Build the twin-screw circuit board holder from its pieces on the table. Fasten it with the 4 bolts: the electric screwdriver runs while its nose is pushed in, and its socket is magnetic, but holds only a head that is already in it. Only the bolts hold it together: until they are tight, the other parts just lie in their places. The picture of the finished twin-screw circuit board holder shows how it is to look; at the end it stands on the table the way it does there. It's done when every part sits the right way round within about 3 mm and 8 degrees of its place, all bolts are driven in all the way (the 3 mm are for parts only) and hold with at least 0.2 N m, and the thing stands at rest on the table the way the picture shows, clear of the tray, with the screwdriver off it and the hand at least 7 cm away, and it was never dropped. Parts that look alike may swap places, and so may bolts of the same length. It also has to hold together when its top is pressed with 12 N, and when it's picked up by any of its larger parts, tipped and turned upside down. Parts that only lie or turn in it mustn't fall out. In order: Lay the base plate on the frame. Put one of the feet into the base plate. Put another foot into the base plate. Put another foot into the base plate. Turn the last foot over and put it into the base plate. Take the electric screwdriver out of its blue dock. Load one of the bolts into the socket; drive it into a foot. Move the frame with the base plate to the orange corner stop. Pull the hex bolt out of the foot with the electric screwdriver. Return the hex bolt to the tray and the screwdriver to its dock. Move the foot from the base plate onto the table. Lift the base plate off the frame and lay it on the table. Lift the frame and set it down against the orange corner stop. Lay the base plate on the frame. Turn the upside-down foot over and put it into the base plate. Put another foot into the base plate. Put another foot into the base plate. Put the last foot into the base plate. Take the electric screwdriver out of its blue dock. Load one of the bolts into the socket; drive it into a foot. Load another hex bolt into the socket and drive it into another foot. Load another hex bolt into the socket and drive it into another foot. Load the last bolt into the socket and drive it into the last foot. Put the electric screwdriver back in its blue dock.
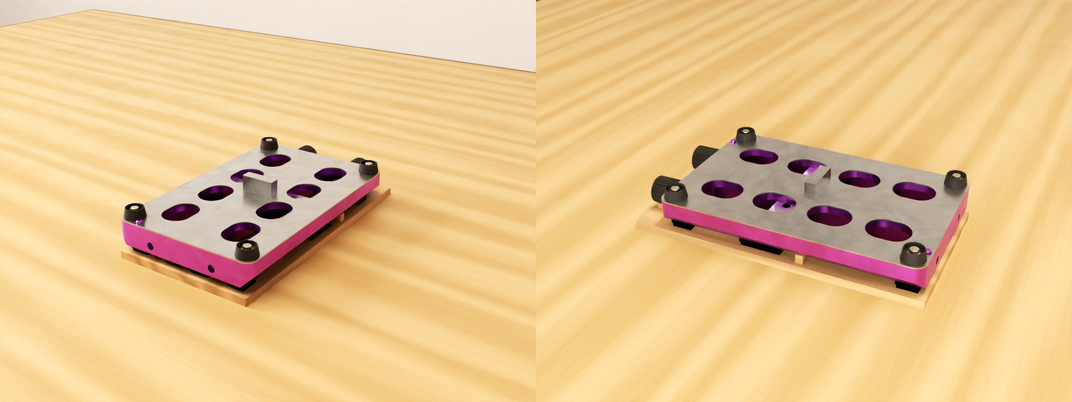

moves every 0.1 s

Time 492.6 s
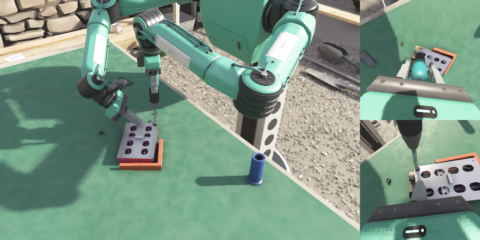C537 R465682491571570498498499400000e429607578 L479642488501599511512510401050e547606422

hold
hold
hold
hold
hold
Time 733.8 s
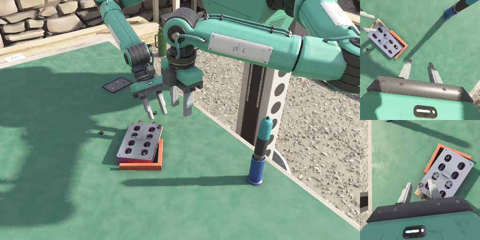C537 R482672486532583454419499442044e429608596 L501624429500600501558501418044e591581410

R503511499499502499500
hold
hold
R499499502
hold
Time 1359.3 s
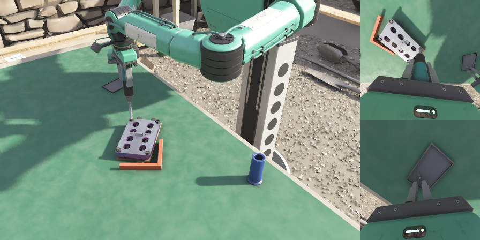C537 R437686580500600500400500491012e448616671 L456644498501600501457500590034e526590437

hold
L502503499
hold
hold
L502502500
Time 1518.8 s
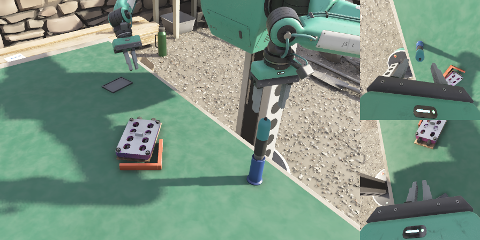C537 R453664559528577442410500457014e451602681 L557624431500600501403500475062e649582427

hold
hold
hold
hold
hold
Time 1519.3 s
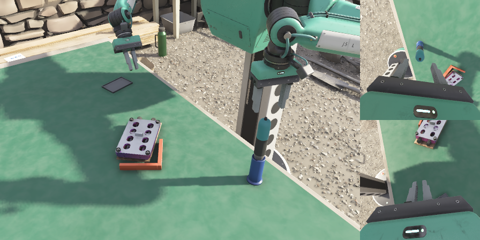C537 R453664559528577442410500457014e451602681 L557624431500600501403500475062e649582427

done
